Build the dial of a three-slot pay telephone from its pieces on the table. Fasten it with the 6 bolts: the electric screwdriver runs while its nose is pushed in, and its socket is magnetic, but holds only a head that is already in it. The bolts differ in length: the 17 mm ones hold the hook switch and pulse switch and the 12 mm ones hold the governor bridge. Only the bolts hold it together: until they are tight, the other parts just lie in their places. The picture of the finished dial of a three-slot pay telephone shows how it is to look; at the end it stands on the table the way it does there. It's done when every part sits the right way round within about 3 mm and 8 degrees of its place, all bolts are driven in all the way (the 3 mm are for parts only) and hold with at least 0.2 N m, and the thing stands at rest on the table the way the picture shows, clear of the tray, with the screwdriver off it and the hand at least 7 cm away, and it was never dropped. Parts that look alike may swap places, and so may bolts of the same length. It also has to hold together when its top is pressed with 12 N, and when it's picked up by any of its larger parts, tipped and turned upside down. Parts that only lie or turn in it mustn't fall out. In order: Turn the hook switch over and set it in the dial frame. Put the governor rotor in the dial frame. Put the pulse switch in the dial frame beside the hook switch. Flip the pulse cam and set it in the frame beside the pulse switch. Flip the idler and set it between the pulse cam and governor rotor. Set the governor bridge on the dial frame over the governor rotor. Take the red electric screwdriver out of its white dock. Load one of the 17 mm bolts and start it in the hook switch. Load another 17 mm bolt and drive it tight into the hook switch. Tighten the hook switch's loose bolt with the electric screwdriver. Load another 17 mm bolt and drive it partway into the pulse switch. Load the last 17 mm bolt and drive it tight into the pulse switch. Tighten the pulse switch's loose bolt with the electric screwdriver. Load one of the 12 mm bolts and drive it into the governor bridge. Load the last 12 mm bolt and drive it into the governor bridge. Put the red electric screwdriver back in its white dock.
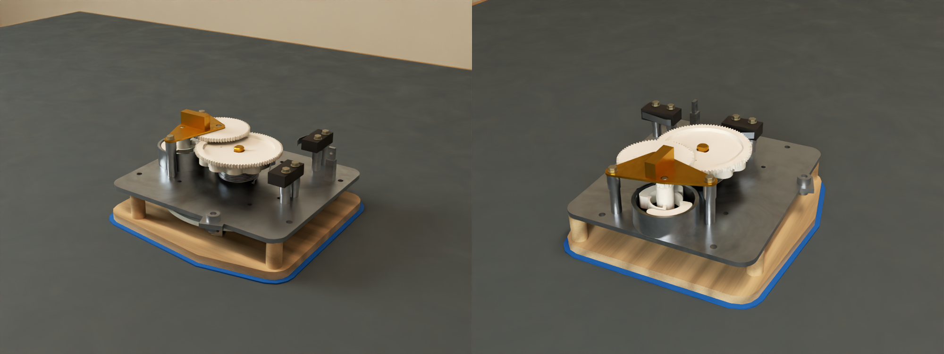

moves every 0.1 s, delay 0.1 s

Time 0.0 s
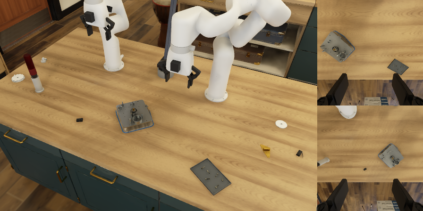C543 R435649528500600500590500457089e411608629 L521672472500600500590500457089e612611527

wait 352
R499503498500503500500
R498507496500508500460
R495516493500515500460
R493523488500524500460
R492529485500530500460
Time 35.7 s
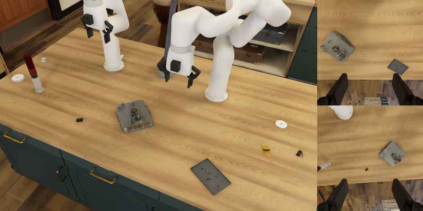C543 R434653526500600500584500446086e413607628 L521672472500600500590500457089e612611527

R491530484500532500465
R488531484499533500500
R487532485499533500500
R488530485499532500500
R489531486500532500500
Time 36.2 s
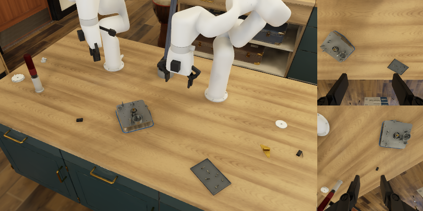C543 R428669517500600500538500407041e419605624 L521672472500600500590500457089e612611527

R488531486499533500500
R486530486499533500500
R486530486499533500500
R487531486499533500500
R487530486499533500500
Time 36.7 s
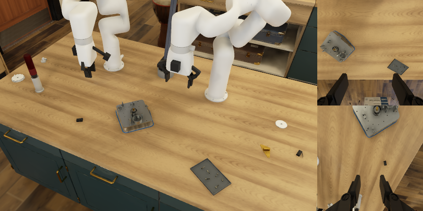C543 R421686510500600501476501403042e425603614 L521672472500600500590500457089e612611527

R487531486500533500500
R486530485499533501500
R485530485499532501500
R484531486499533500500
R483531487499533500500
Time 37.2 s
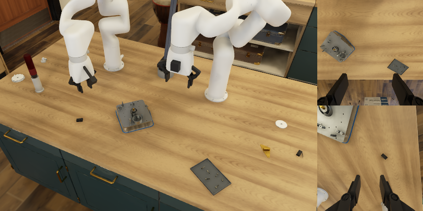C543 R414703502500600501423500436042e429603600 L521672472500600500590500457089e612611527

R482531487499533500500
R483531487499532500500
R484530489499529500500
R490528493500521500500e507510475
R493524495500514501500
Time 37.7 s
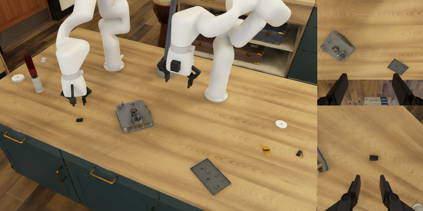C543 R404720495500600500400500491042e431607583 L521672472500600500590500457089e612611527

R499517497499506501500
R500508499
R501504501
hold
hold
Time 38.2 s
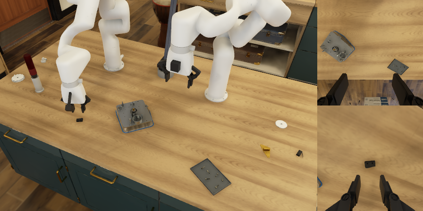C543 R403728494500600500400500504042e433610577 L521672472500600500590500457089e612611527

hold
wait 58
R500502500
R500505500500499500500
R500510500500497500500
R499515499500496500500
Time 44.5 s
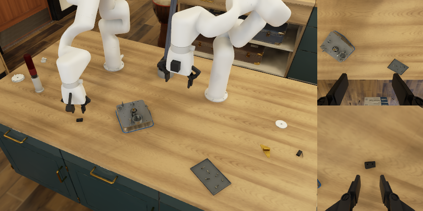C543 R403730494500600500400500503042e433610577 L521672472500600500590500457089e612611527

R499517499500496500500
R499516499500496500500
R499513499
R500510500500499500500
R500506499
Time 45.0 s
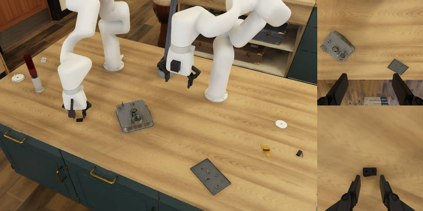C543 R402738493500600500400500497042e433613571 L521672472500600500590500457089e612611527

R500504500
R500502500
hold
hold
hold
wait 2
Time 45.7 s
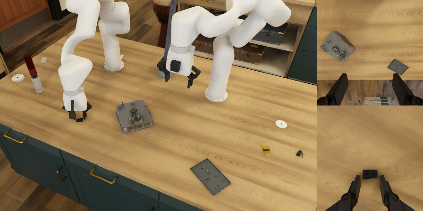C543 R402739493500600500400500496042e433614570 L521672472500600500590500457089e612611527

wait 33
R500500500500500500472
hold
hold
hold
hold
hold
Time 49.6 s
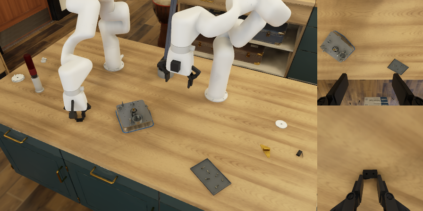C543 R402739493500600500400500496030e433614570 L521672472500600500590500457089e612611527

hold
hold
R500498500 L500500500500498500500
R500494500 L500500500501493501500
R501488500 L499500500502486502460
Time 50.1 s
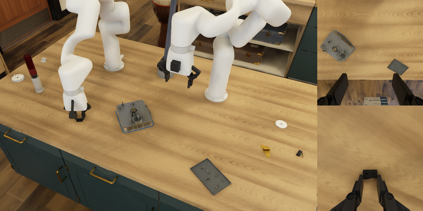C543 R402739493500600500400500496029e433614570 L521672472500600500591500458089e612611527

R502481500500499499500 L498500500502478504460
R504476500498498497500 L498500501503472504460
R509475498496495493500 L498501501505468504460
R517478496494492488500 L498501500505467504462
R525480493490488482500 L498501500506467504500
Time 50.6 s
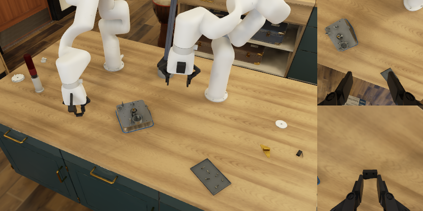C543 R404729493505600497400504492029e431610577 L520672472493600504600507501069e612610531

R529482493486486479500 L498500500506468504500
R531483493484485478500 L497501501507468504500
R533482493482485477500 L495500501508467504500
R531483495481486478500 L492502501509468502500e496498504
R531483496479487479500 L487503502509469502500
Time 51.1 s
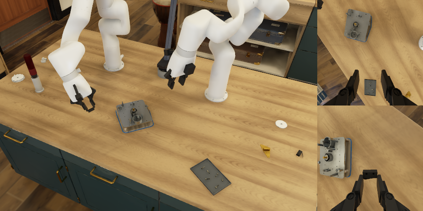C543 R421719489543588479414533462029e427607584 L518672473482598509578509561044e611609536

R533483497478488479500 L484505502510469502500
R533482498477489479500 L482505502510468502500
R533482499476490480500 L480505502511468502500
R533482500475492480500 L480505503512469502500
R533482500474494480500 L480506503513469501500
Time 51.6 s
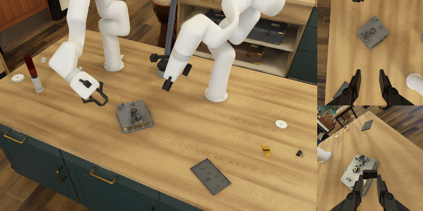C543 R438709488576553463440538430029e425607584 L509674474472595513529495595040e605607537

R532482501474495481500 L480505503513469500500
R532482502474496482500e497510479 L480504503514469500500
R529483503474498482500 L481504502514470501500
R527484503475500482500 L481505504515471500500
R523486503479501484500 L481506506516470499500
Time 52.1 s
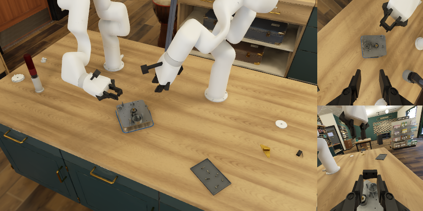C543 R456698488590504456456515411029e423611576 L498677475462591518472470591040e597604537

R516491502485501489500 L480504506516471499500
R508495501491501494500 L480505507517472499500
R504498501 L480505506518471499500
R501500500499500499500 L480505507518472499500
L480505506519472498500
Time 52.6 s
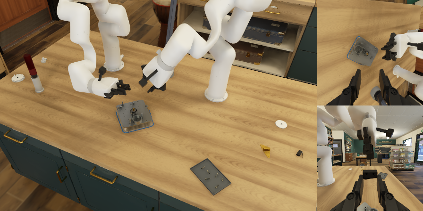C543 R463693489588478457456500410029e421616568 L487680479453585523430448549040e591603536

L481504507519473498500
L485503505519474498500
L489502504520474497500
L493502503521474497500
L496500502522475497500
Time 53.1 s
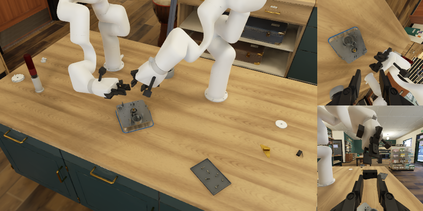C543 R463694489588477457456500410029e421616568 L478682482444578527417446486040e585603535

L498501501523476496500
L498500501523476496500
L498500502523476496500
L498500502523478496500
L499499500522479496500
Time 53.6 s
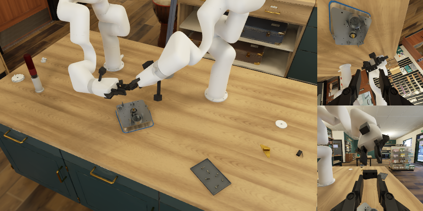C543 R463694489588477457456500410029e421616568 L476682483436570531434471431040e585603535

L499501500520482496500
L499500501514488497500
L500501500508493498500
L500499500503497500500
hold
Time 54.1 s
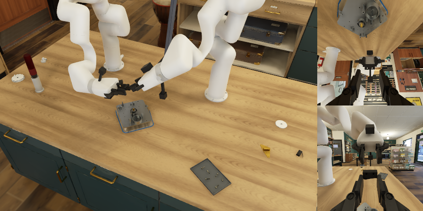C543 R463694489588477457456500410029e421616568 L476682483431564533456499410040e584603535

L500500500
hold
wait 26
L499501501
L497503501
L495507503501500500500
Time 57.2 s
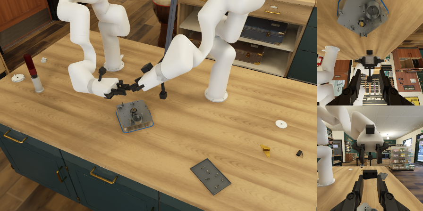C543 R463694489588477457456500410029e421616568 L476682483430564533457500410040e584603535

L492509505501500501500
L491509506
L491510506500500501500
L492508503
L494507503
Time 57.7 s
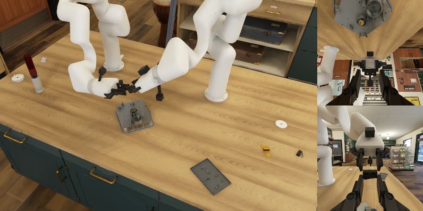C543 R463694489588478457456500410029e421616568 L472687485430563534457500410040e580603534

L496503501
L497502501
L499501501
hold
hold
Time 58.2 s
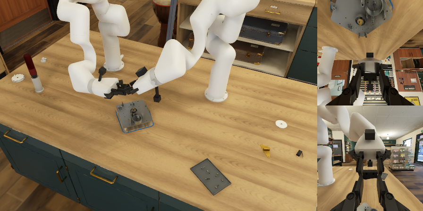C543 R463694489588477457456500410029e421616568 L470689486430563534457500410040e578603533

L500500500500500500480
hold
hold
hold
hold
